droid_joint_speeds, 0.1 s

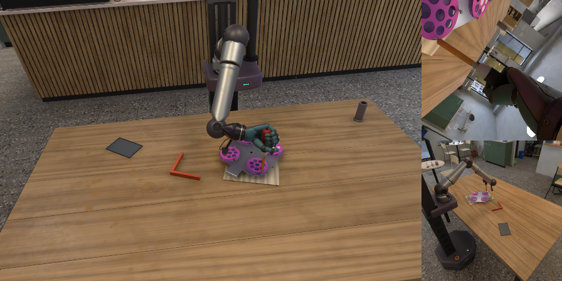R joints 1 61 -18 75 -84 -91 -43, 683 105 189, 76 63 -16, -65 76 -9, 0, tips 35 60 105, 19 34 72, 5 33 71, -9 30 66, -22 30 63. Torso joints 665. Base. Camera 1455 -187 877, -78 5 -62, 10 99 -4

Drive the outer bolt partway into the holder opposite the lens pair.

[0.00, 0.00, 0.00, 0.00, 0.00, 0.00, 0.00, 1.00, 0.000, 0.000, 0.000, 0.000, 0.000, 0.000, 0.000, 0.000, 0.000, 0.000, 0.000, 0.000, 0.000, 0.000, 0.000, 0.000, 0.000, 0.000, 0.00]
